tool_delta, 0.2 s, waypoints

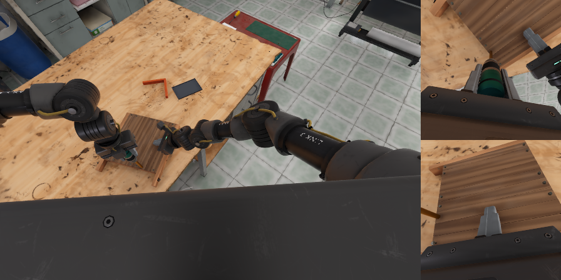R -246 747 350, -75 63 20, 26 0 97, 0. L -299 618 240, 0 100 -1, 92 0 40, 35. Base. Camera 795, 0 90 44, 100 0 0

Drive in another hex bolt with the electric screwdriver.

R494501505500498500500 L501498504500501501485 B500500500
